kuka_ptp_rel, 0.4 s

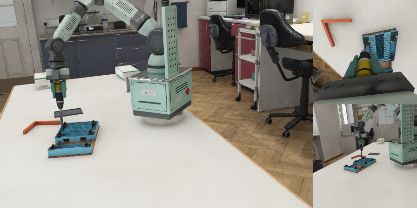R joints -12 45 37 105 -30 37 -59, 365 301 937, -5 13 -99, -85 -53 -3, 34. Camera -783 1411 1347, 48 -83 -30, -87 -48 -6

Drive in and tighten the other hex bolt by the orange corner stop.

PTP_REL {A1 0.04, A2 0.72, A3 0.28, A4 -1.20, A5 0.42, A6 1.25, A7 -0.48}
GRIP(0.5)
